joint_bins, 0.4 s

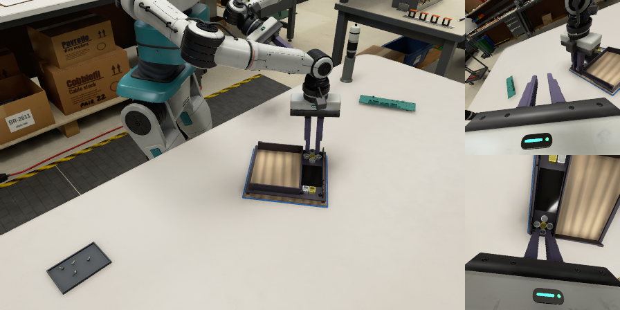R joints 80 38 -98 74 -96 71 121, 559 -250 38, 6 2 -100, -99 -12 -6, 16. L joints 75 10 -100 120 9 -94 80, 473 -69 202, 85 -24 -47, -39 -89 -25, 27. Torso joints 366. Base. Camera 617 -1194 718, -24 76 -61, 96 29 -1

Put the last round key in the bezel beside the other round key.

127 117 129 107 137 137 116 14 128 128 128 128 128 128 128 54 128 128 128 128
